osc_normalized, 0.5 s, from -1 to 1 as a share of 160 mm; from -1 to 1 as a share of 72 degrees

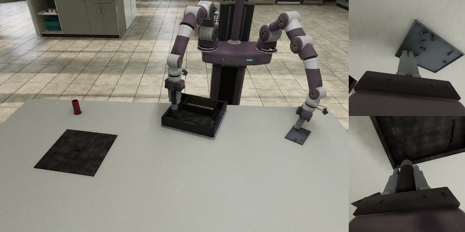R 475 -374 176, 0 0 -100, 40 91 0, 35. L 466 326 23, -5 -16 -99, 95 -30 0, 2. Base. Camera 1650 -311 877, -82 -4 -56, -6 100 0

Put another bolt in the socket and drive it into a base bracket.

[0.001, -0.001, -0.015, 0.000, 0.000, 0.000, 0.47, 0.000, -0.002, 0.219, 0.000, 0.000, 0.000, 1.00, 0.000, 0.000, 0.000]
